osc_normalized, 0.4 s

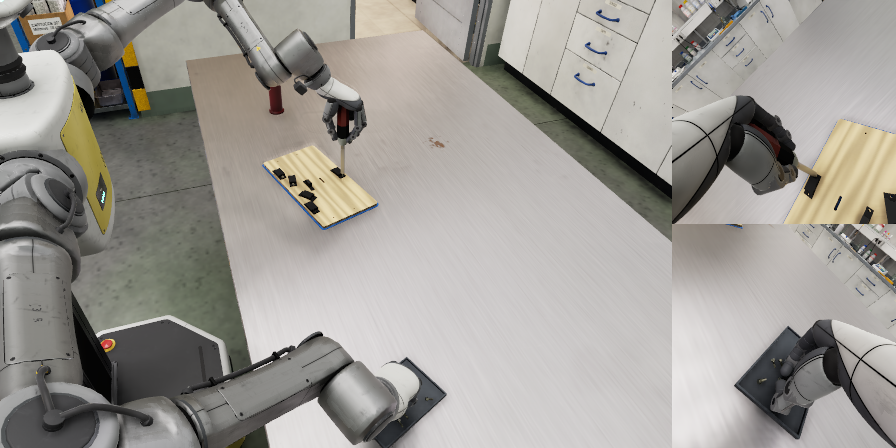R 524 -487 7, -2 3 -100, 84 54 0, 0, tips 18 39 122, 19 62 124, 6 46 80, -11 43 71. L 661 144 136, -3 0 -100, -97 26 3, 19, tips 15 -30 133, 27 -64 135, 7 -67 134, -11 -46 60. Base. Camera 327 -848 794, 22 70 -67, 95 -30 0

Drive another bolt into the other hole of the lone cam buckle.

[0.000, 0.000, 0.000, 0.000, 0.000, 0.000, 0.99, 0.000, 0.000, 0.000, 0.000, 0.000, 0.000, 0.000, 0.000, 0.000, 0.000, 0.000, 0.000, 0.008, -0.006, 0.014, 0.000, 0.000, 0.000, 0.92, 0.006, 0.000, 0.000, 0.000, 0.000, 0.000, 0.000, 0.000, 0.000, 0.000, 0.000, 0.000, 0.000, 0.000, 0.000]
